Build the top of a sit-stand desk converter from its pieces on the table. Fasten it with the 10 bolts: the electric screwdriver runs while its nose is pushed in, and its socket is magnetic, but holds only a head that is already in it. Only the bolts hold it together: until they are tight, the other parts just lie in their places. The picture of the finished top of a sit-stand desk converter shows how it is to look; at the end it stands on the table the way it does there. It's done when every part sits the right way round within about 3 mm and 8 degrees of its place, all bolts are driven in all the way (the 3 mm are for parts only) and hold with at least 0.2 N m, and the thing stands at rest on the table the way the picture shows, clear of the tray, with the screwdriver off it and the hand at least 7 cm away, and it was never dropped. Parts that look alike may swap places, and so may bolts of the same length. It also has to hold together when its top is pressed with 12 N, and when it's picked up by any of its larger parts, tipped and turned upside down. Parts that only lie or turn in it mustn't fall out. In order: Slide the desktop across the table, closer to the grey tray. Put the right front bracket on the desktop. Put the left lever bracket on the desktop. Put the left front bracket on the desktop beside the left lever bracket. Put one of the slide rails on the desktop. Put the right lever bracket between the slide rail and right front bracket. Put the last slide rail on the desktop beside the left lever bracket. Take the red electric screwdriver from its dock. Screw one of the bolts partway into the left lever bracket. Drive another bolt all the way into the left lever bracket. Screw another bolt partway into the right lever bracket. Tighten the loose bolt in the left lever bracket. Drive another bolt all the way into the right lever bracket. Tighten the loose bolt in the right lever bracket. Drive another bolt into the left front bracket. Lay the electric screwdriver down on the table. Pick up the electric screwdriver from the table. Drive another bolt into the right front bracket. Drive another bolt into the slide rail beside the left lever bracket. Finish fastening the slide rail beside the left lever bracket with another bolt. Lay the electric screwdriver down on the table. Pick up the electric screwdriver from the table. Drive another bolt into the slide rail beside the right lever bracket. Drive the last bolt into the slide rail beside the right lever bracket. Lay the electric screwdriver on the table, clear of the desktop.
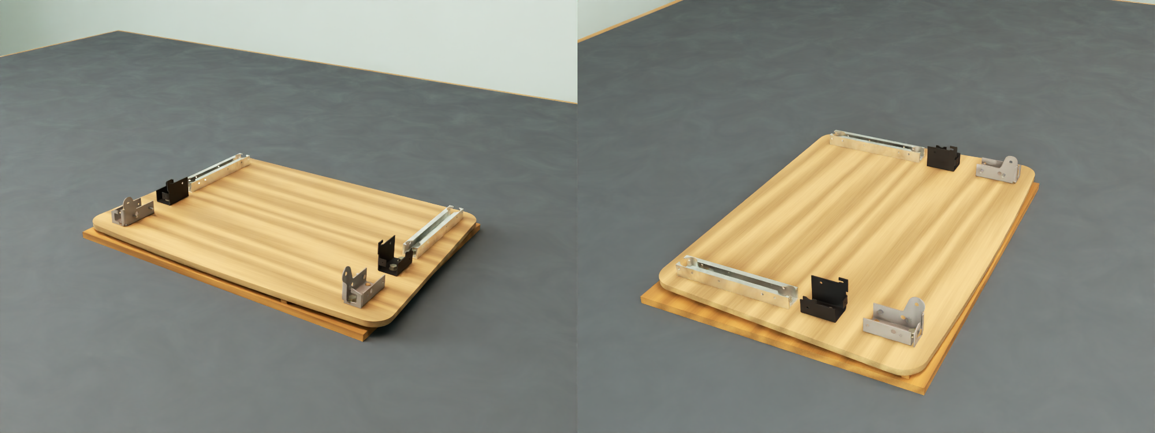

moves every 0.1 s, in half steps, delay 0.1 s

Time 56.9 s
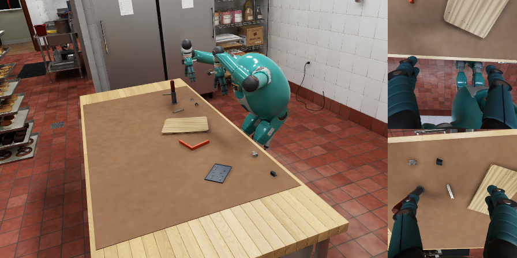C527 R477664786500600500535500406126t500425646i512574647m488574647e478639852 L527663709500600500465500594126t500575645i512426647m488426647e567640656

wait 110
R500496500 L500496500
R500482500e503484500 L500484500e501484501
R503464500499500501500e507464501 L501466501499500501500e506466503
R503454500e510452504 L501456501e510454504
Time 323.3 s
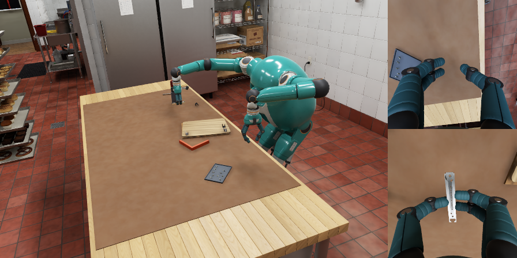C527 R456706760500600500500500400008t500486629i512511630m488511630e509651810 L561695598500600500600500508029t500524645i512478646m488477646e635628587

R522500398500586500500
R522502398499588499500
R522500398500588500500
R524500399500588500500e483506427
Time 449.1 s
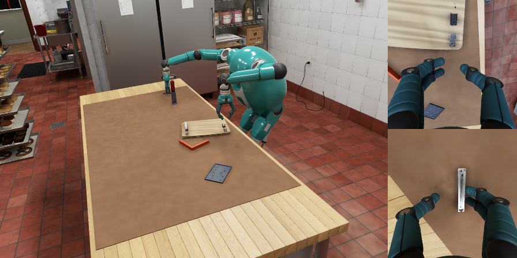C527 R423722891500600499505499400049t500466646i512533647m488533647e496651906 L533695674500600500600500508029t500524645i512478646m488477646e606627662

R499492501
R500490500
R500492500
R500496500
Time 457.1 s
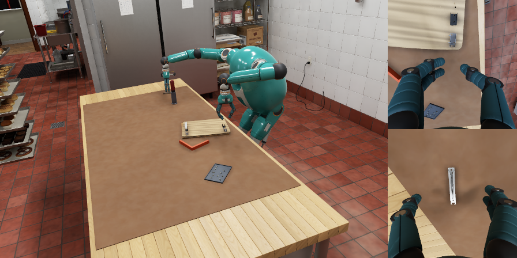C527 R424715886500600500505500400112t500435646i512564647m488564647e495649906 L533695674500600500600500508029t500524645i512478646m488477646e606627662

R499520499t500507500i500490500m500490500
R499522499t500506500i500489500m500489500
R500524500t500506500i500488500m500488500
R501524501499500501500t500506500i500489498m500489498
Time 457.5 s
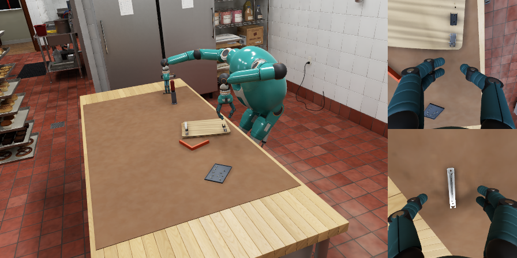C527 R423720886500600500505500400091t500444646i512552647m488552647e495652905 L533695674500600500600500508029t500524645i512478646m488477646e606627662

R500522500t500507500i500489493m500489493
R500522500t500508500i500488487m500488487
R500522500t500509497i500488486m500488486
R500518500t500509494i500490491m500489491
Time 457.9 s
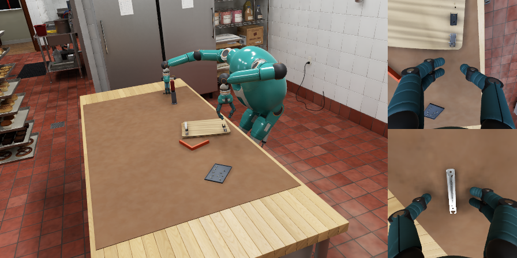C527 R424724886499600500505500400066t500452645i512535637m488535637e495654905 L533695674500600500600500508029t500524645i512478646m488477646e606627662

R500518497499500499500t500510490i500490496m500490496
R500518497t500515487i500491499m500494499
R500514497t500514490i500494500m500494500
Rt500510495i500496500m500496500
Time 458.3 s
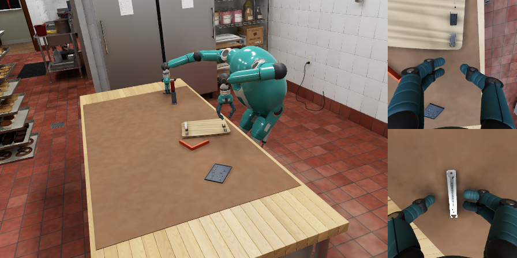C527 R423727886500600500505500400041t500466633i512524631m488525631e495655904 L533695674500600500600500508029t500524645i512478646m488477646e606627662

Rt500506498
Rt500505500
R500500500t500505500
Rt500504500
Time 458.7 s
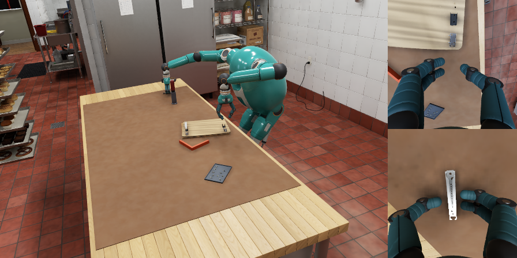C527 R423728886500600499505499400030t500474630i512521631m488521631e495655904 L533695674500600500600500508029t500524645i512478646m488477646e606627662

Rt500503500
hold
hold
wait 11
R500504500500498500500
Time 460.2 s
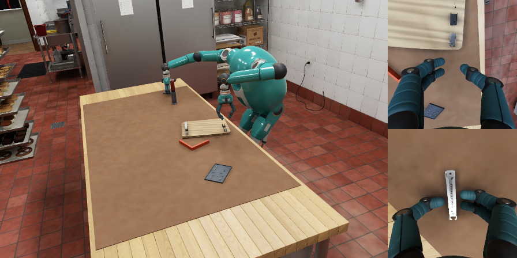C527 R423728886500600499505499400026t500478630i512521631m488521631e495655904 L533695674500600500600500508029t500524645i512478646m488477646e606627662

R501504501
R503504500
R500504500
R500504500
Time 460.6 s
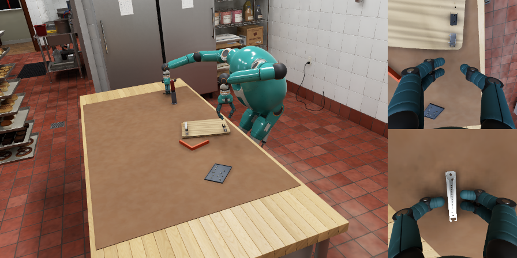C527 R424729886500600499506499400026t500478630i512521631m488521631e495656904 L533695674500600500600500508029t500524645i512478646m488477646e606627662

R500500500
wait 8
Rt500502500i500497500m500497500
Rt500504500i500495500m500495500
Rt500504500i500495500m500495500
Rt500504500i500495500m500495500
Rt500503500i500495500m500495500
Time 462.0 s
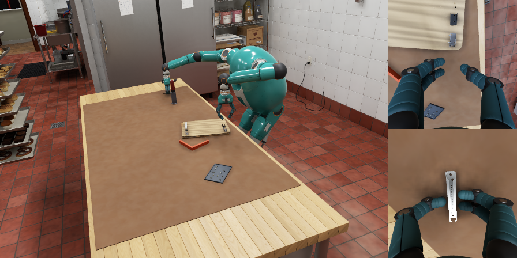C527 R424729886500600499506499400018t500481630i512516631m488517631e495656904 L533695674500600500600500508029t500524645i512478646m488477646e606627662

Rt500503500i500495500m500495500
Rt500503500i500495500m500495500
Rt500499500i500495500m500495500
Rt500501499i500499499m500499499
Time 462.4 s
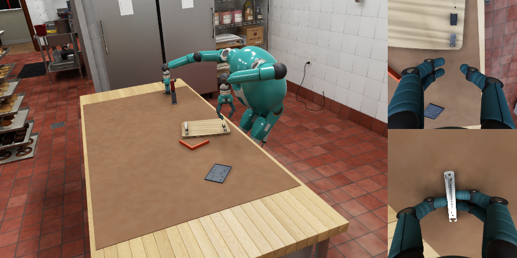C527 R424728886500600499506499400010t500484630i512511631m488512631e495656904 L533695674500600500600500508029t500524645i512478646m488477646e606627662

Rt500503498i500498498m500499498
Ri500499499
Ri500498499m500498499
hold
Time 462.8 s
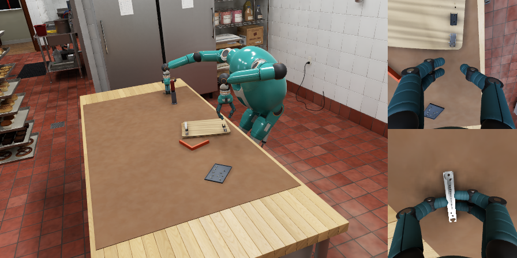C527 R424729886500600499506499400009t500485629i512510630m488511630e495656904 L533695674500600500600500508029t500524645i512478646m488477646e606627662

hold
hold
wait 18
Rm500498500
hold
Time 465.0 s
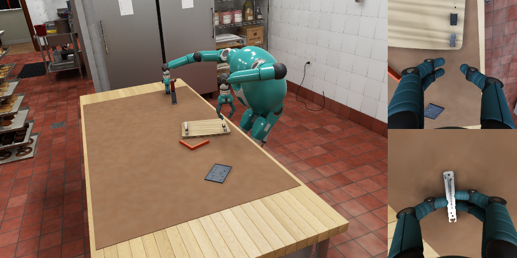C527 R424729886500600499506499400008t500485629i512510630m488511630e495656904 L533695674500600500600500508029t500524645i512478646m488477646e606627662

hold
hold
hold
Rm500498499
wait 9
R500494500
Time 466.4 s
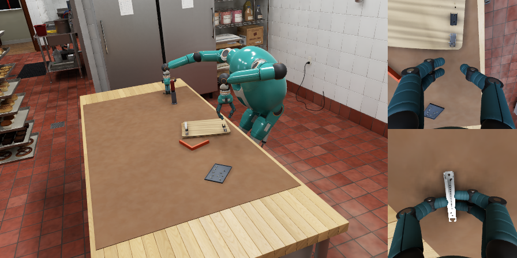C527 R424729886500600499506499400008t500485629i512510630m488510631e495656904 L533695674500600500600500508029t500524645i512478646m488477646e606627662

R500476500
R500454500
R500434500
R501418501
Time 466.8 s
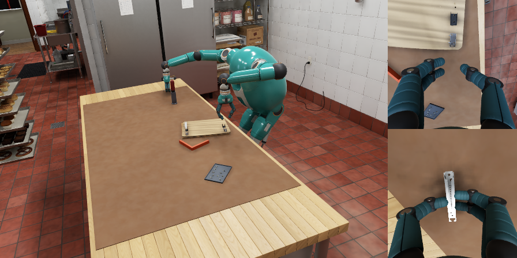C527 R424719886500600499506499400008t500485629i512510630m488510631e496651906 L533695674500600500600500508029t500524645i512478646m488477646e606627662

R500408500
R500404500
R500404500
R500404500
